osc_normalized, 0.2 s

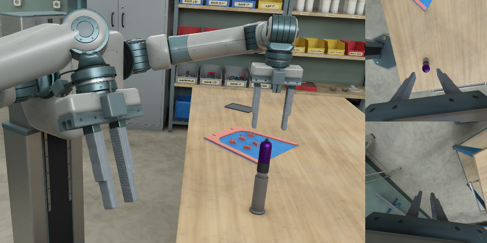R 585 -419 312, 40 -14 -90, 19 98 -6, 27. L 603 181 278, 0 1 -100, 87 50 0, 70. Base. Camera 948 -837 632, -50 80 -33, 84 54 6

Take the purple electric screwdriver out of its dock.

[0.000, 0.000, 0.000, 0.000, 0.000, 0.000, 0.57, -0.001, 0.002, -0.009, 0.000, 0.000, 0.000, -0.10, 0.000, 0.000, 0.000]
